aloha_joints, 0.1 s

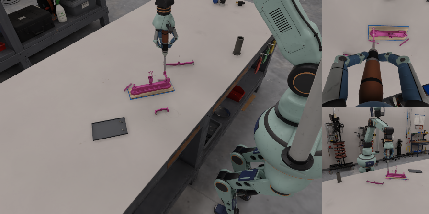R joints -1 30 77 1 64 -24, 560 12 233, -1 2 -100, 91 42 0, 22, tips 0 -26 145, 14 6 142, -15 7 142. Torso joints 253. Base. Camera -13 787 836, 42 -55 -73, -80 -60 -1
[-0.014, 0.524, 1.351, 0.018, 1.113, -0.425, 0.16, 0.000, -0.026, 0.145, 0.014, 0.006, 0.142, -0.015, 0.007, 0.142, 0.253, 0.000, 0.000, 0.000]

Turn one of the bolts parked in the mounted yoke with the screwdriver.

[-0.014, 0.526, 1.357, 0.018, 1.105, -0.424, 0.05, 0.000, 0.005, 0.128, -0.002, -0.012, 0.128, 0.003, -0.013, 0.127, 0.253, 0.000, 0.000, 0.000]
